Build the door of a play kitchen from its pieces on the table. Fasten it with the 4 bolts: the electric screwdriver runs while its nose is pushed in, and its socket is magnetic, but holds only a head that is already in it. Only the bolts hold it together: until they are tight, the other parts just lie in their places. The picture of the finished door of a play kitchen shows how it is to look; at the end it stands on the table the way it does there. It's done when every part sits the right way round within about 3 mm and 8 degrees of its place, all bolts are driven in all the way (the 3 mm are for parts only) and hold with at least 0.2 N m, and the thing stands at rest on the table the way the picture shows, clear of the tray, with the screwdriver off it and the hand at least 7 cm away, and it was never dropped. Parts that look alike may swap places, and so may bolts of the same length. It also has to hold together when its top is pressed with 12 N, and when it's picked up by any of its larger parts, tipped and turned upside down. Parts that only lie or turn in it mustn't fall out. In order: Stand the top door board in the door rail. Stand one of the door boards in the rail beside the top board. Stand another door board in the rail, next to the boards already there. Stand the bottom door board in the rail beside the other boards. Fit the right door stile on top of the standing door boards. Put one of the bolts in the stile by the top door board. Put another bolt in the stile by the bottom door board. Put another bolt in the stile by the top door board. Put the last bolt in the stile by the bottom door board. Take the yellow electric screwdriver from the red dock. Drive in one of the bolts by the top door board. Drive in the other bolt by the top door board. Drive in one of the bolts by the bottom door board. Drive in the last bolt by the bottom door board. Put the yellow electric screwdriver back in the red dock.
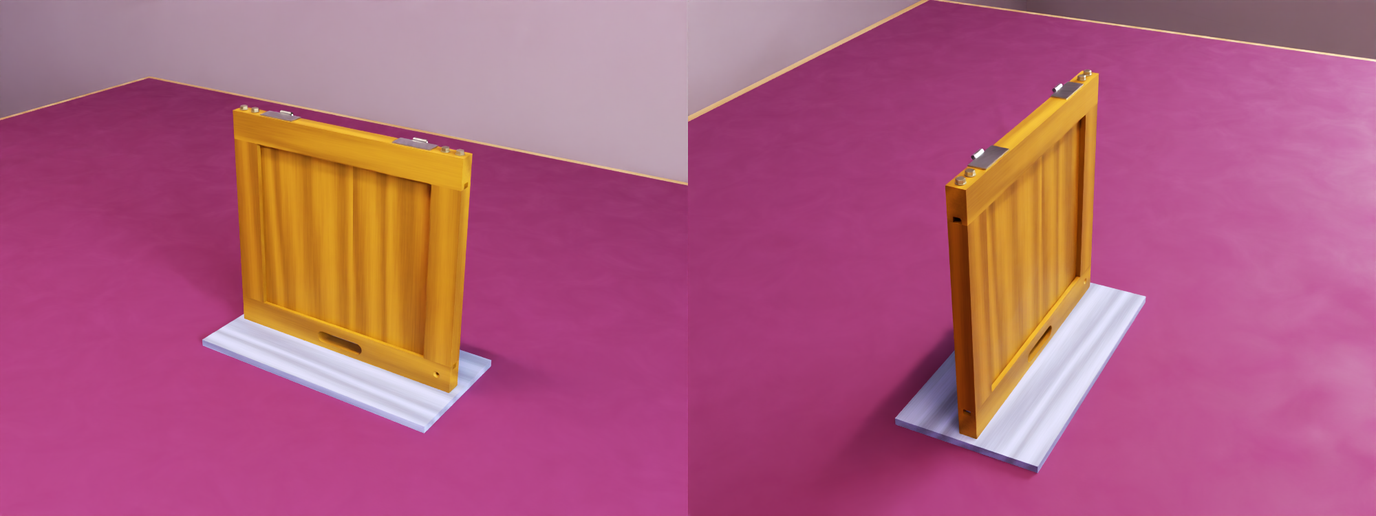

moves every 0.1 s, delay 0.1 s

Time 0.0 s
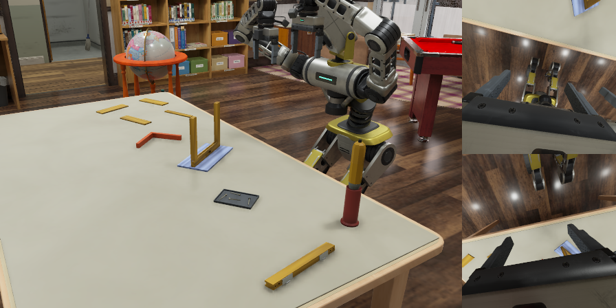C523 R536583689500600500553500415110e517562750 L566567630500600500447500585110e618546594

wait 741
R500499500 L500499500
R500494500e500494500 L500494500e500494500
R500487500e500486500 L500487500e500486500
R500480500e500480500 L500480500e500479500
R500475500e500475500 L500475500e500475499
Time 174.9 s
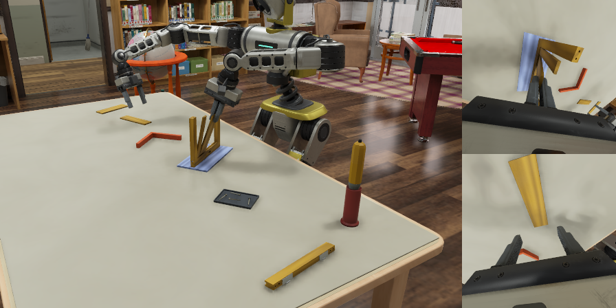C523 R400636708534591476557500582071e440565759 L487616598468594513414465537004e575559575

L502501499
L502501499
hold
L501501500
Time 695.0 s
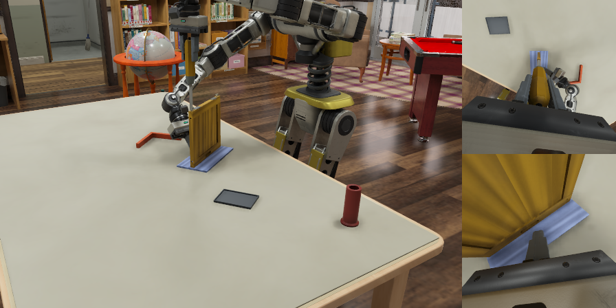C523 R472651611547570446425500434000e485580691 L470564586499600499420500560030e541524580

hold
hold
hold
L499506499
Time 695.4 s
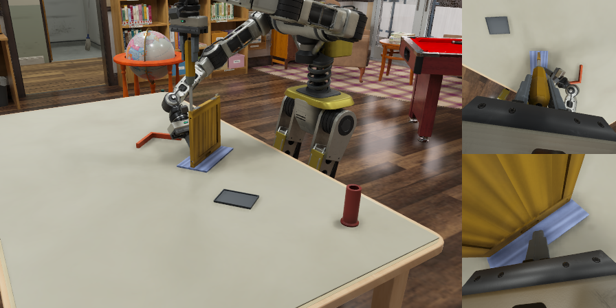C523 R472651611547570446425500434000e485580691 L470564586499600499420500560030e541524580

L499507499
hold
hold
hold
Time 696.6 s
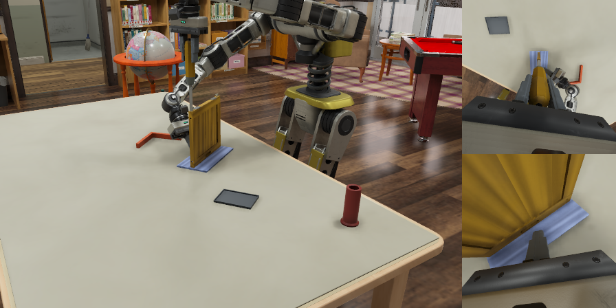C523 R472651611547570446425500434000e485580691 L470564586499600499419500559030e541524580

hold
hold
hold
hold
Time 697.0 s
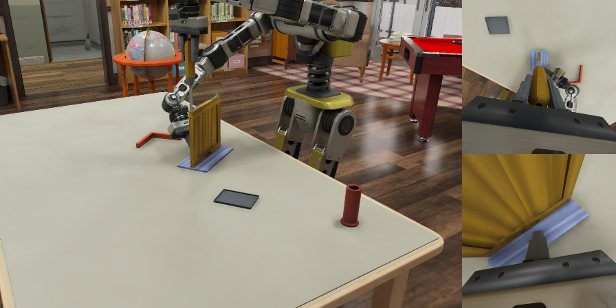C523 R472651611547570446425500434000e485580691 L470564586499600499420500560030e541524580

Le482565512
hold
hold
hold
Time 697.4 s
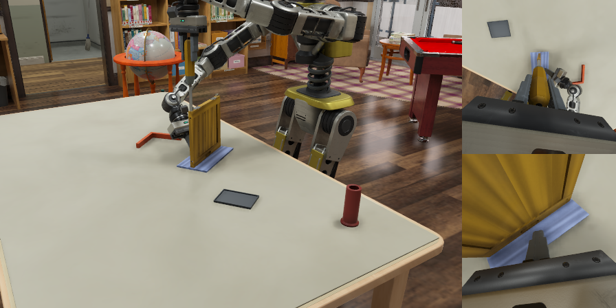C523 R472651611547570446425500434000e485581692 L470564587500600497421502561030e536537584

hold
hold
L498503500
L498500499
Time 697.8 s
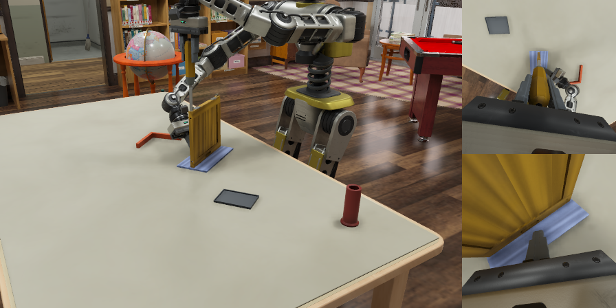C523 R472651611547570446425500434000e485581692 L470564586499600499420500560030e536539584

L499497500
L500495500e502494497
Re502499498 L500491501
L501488501e502489499
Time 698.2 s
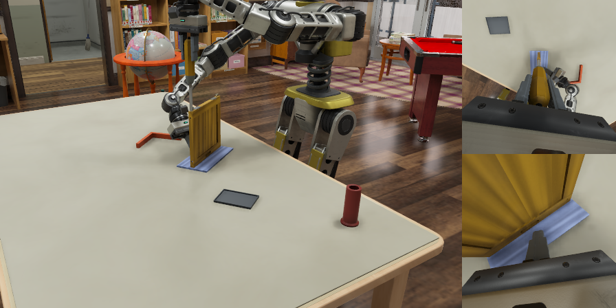C523 R472651611547570447425500434000e485580691 L470563586499600499420500560030e536538584

Re499503502 L501492503
L500494502e502494498
Re500503501 L501499505
L501499504e502498497
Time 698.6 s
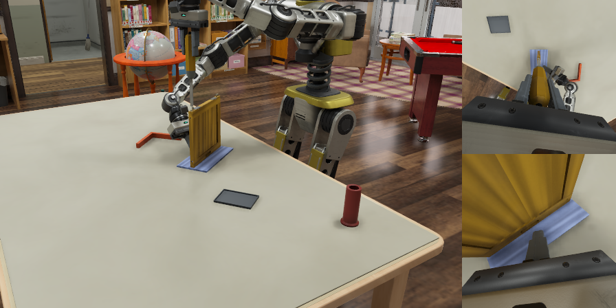C523 R472651611547570447425500434000e486579690 L471559587499600500420500560030e536535583

R500505501e498505504 L501501503
L500498501e502495498
Re497504504
hold
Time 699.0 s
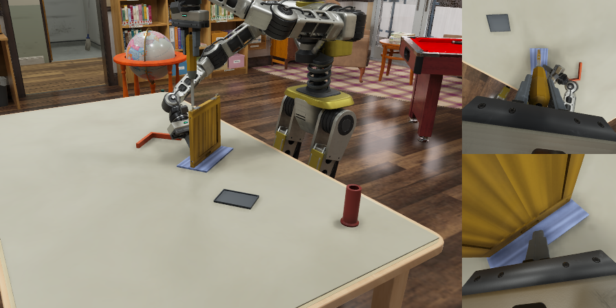C523 R472651611547570446425500434000e485580691 L471559588500600500420500560030e537535583

hold
hold
hold
hold
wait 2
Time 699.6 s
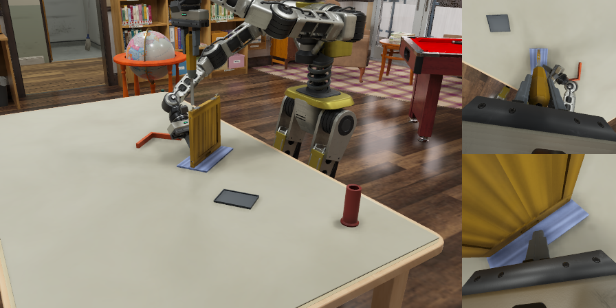C523 R472651611547570446425500434000e485580691 L471559588499600500420500560030e537534583

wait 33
L500502500
L501504501
L500504501
L500503500
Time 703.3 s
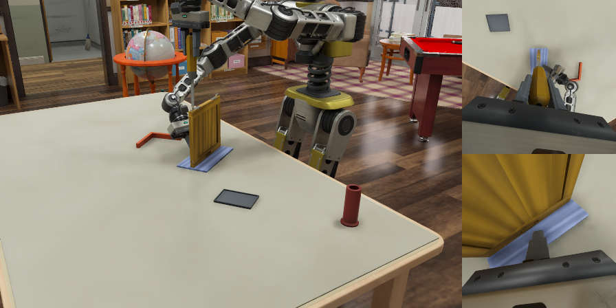C523 R472651611547570446425500434000e485580691 L471561589499600500420500560030e537535582

L500503499
L500504499
hold
L499505499
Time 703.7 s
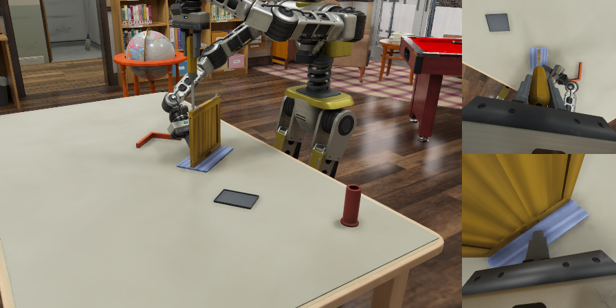C523 R472651611547570446425499434000e485580691 L471561589499600500420500560030e537536582

hold
L499505499
hold
L498505500
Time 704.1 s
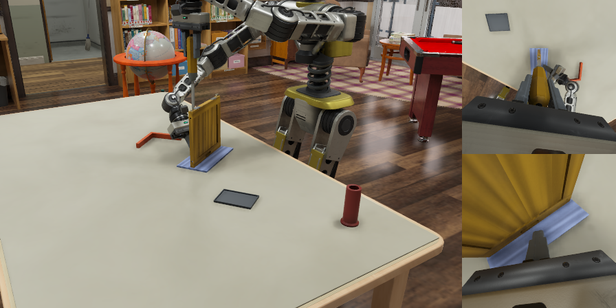C523 R472651611547570446425499434000e485580691 L472562589500600499420500560030e537536582

L498506500
hold
hold
hold
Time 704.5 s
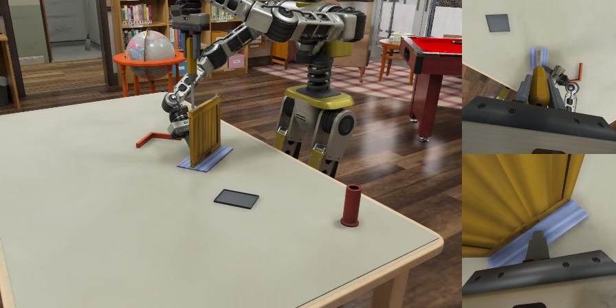C523 R472651611547570446425499434000e485580691 L471562589499600499420500560030e537537582

L499505500
L499506500
hold
hold
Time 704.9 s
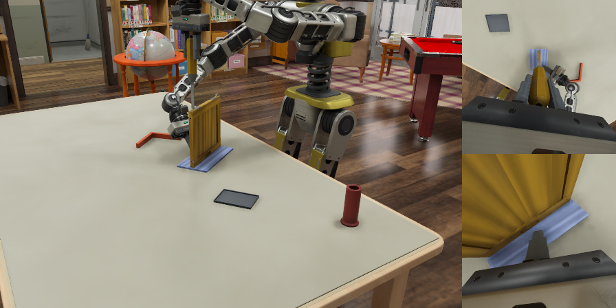C523 R472651611547570446425499434000e485580691 L471563589499600499420500560030e537537582

L499505500
L499506500
hold
L499506500
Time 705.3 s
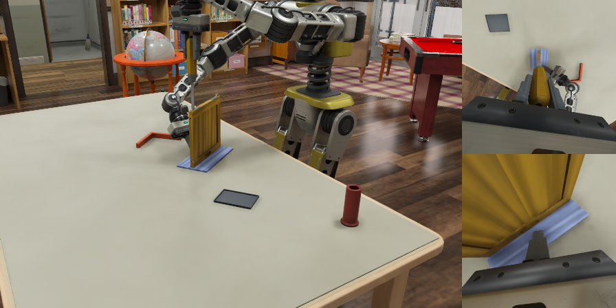C523 R472651611547570446425499434000e485580691 L471563589499600499420500560030e537537582

hold
L499506500
hold
L499506500
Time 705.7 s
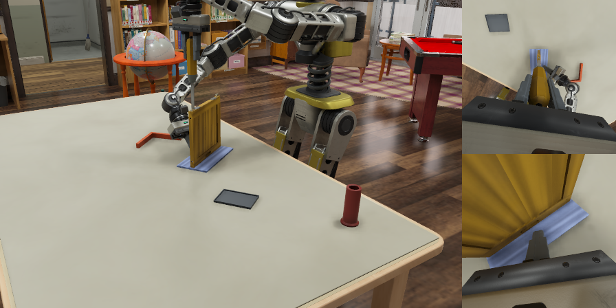C523 R472651611547570446425499434000e485580691 L471563589499600499420500560030e537537582

hold
L499506500
L499506500
hold
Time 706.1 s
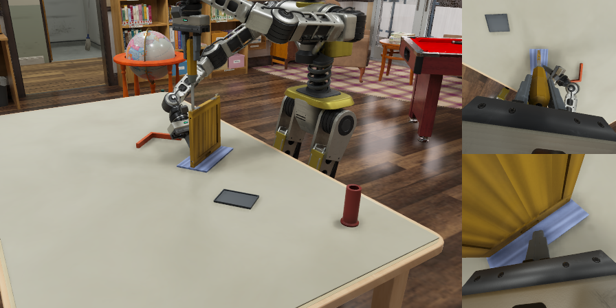C523 R472651611547570446425499434000e485580691 L471563589499600499420500560030e537537582

L499506500
L499506500
hold
L499506500
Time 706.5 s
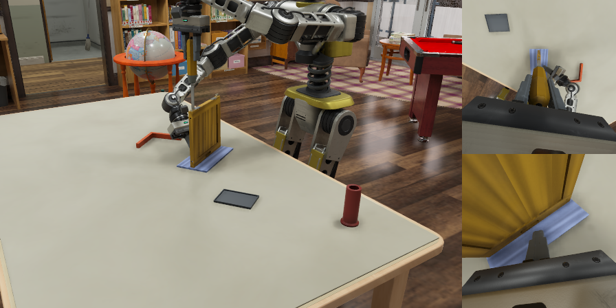C523 R472651611547570446425499434000e485580691 L471564589499600499420500560030e537537582

hold
L499507500
hold
L499506500
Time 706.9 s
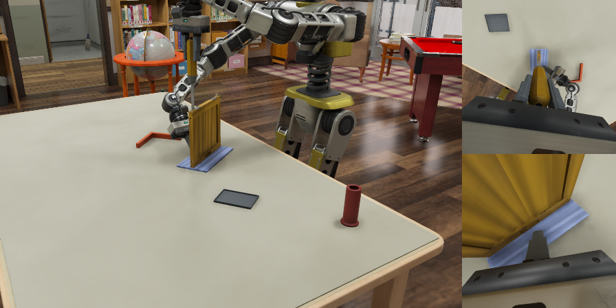C523 R472651611547570446425499434000e485580691 L471564589499600499420500560030e537538581

hold
hold
hold
hold
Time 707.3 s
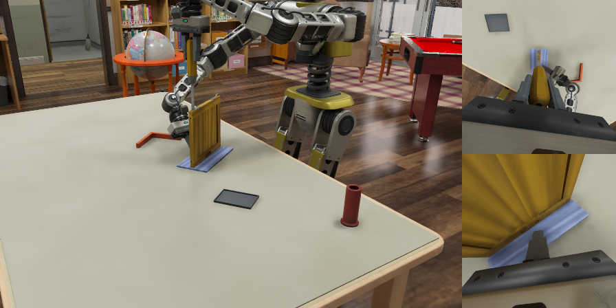C523 R472651611547570446425499434000e485580691 L471564589499600499420500560030e537538581

L499506500
hold
L499507500
hold
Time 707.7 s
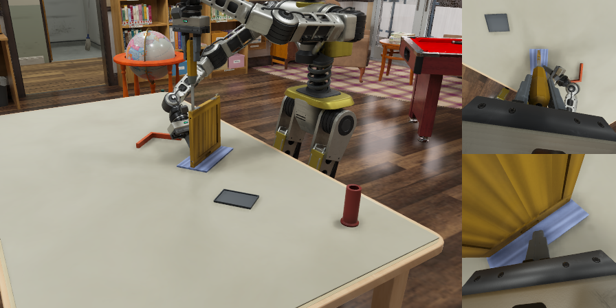C523 R472651611547570446425499434000e485580691 L471564589499600499420500560030e537538581

hold
hold
hold
hold
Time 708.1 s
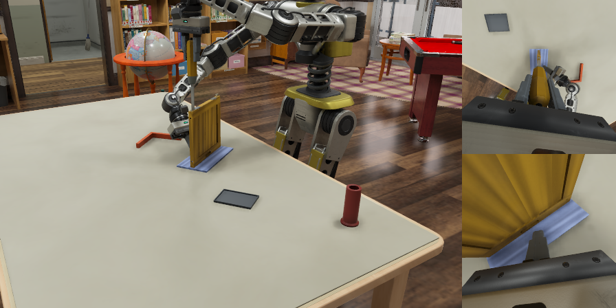C523 R472651611547570446425499434000e485580691 L471564589499600499420500560030e537538581

L499506500
hold
hold
hold
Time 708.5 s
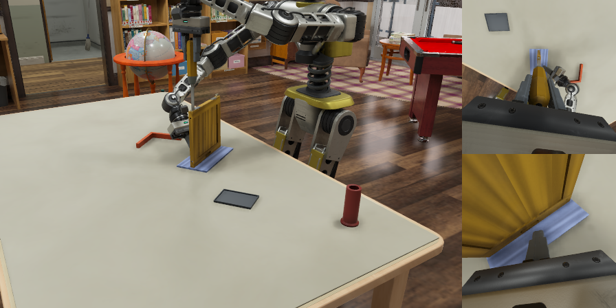C523 R472651611547570446425499434000e485580691 L471564588499600499420500559030e537538581

Le499510501
hold
hold
hold
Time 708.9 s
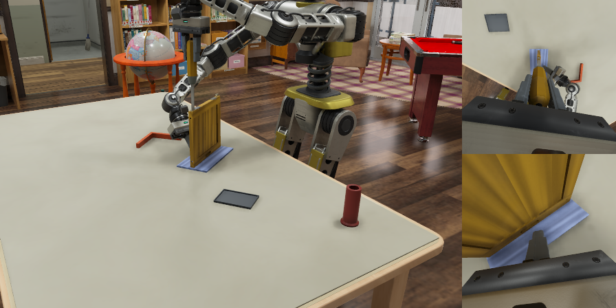C523 R472651611547570446425499434000e485580691 L471564588499600499420500560030e537539582

hold
L499505500
L499503500
L499500501
L499497500
L499494500
L500490499
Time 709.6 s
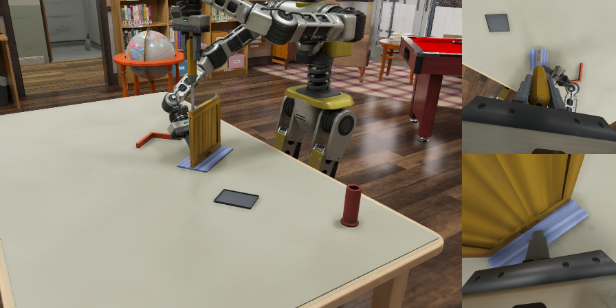C523 R472651611547570446425500434000e485580691 L471563588499600499420500560030e537538582

L501485501e501487500
Re502502499 L503487506e503487497
L506490514e504490495
Re500503502 L510494525e505495494
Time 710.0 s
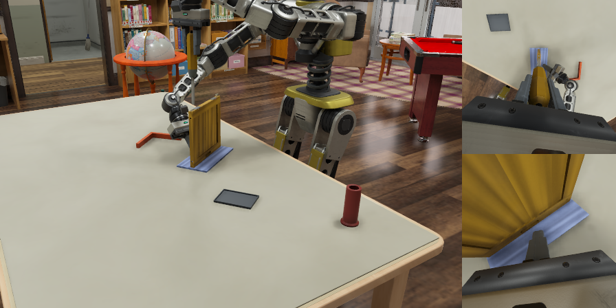C523 R472651611547570446425500434000e486580691 L472558590499600499420500560030e538533581

L514497534e505496494
L516500540501500499500e505494495
L516498544e504487498
L518500545e504483500
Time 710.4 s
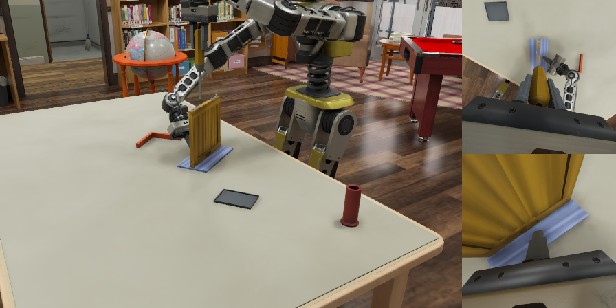C523 R472651611547570446425500434000e485580691 L477557603499600500420500560030e539531580

L519501544501500499500e504480502
L517501540e503479504
L514500533e502481506
L509501522e501486505
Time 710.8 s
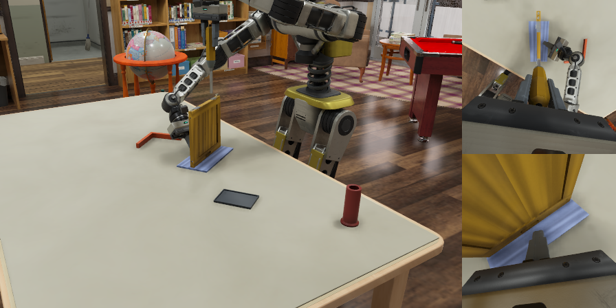C523 R472651611547570446425500434000e485580691 L486558624500600500420500560030e541522581

L505503512
L501504505
L500504501
L500502499
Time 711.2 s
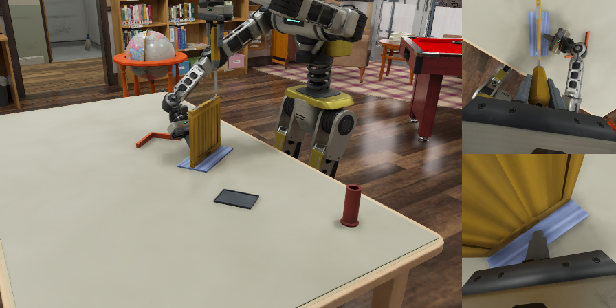C523 R472651611547570446425500434000e485580691 L488559628500600501420500560030e541521582

L500501499
hold
hold
hold
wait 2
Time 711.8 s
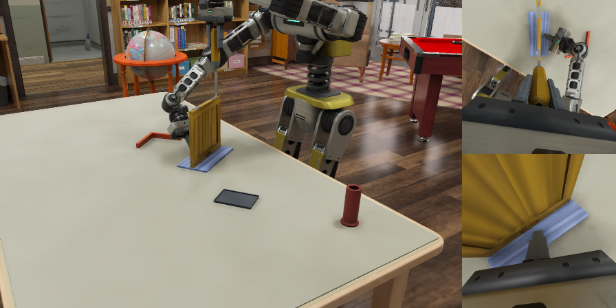C523 R472651611547570446425500434000e485580691 L488560628500600501420500560030e541521581

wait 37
L500501500
L500504500
L499506499
L499506499
L499506500
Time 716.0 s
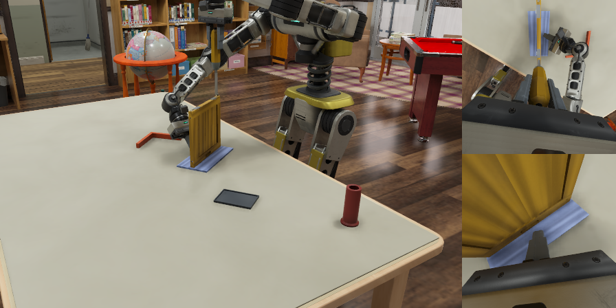C523 R472651611547570446425499434000e485580691 L488561628500600501420500560030e541522581

L499506500
hold
hold
L499504500
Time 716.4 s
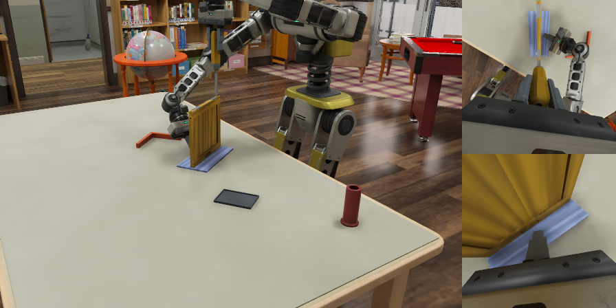C523 R472651611547570446425499434000e485580691 L488562628500600501420500560030e541522581

L499505500
hold
L499505499
L499506499
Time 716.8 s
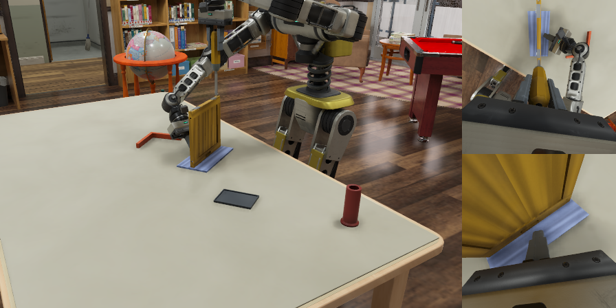C523 R472651611547570446425499434000e485580691 L488563628500600501420500560030e541522581

hold
hold
L499505500
L499506500
